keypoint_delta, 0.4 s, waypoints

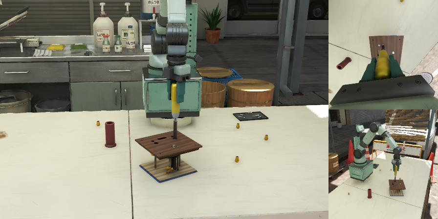R 43 444 1390, 0 100 -1, 65 0 -76, 35. Camera 707, 0 33 94, 100 -1 0

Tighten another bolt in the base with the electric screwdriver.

R500495499506500492493500508
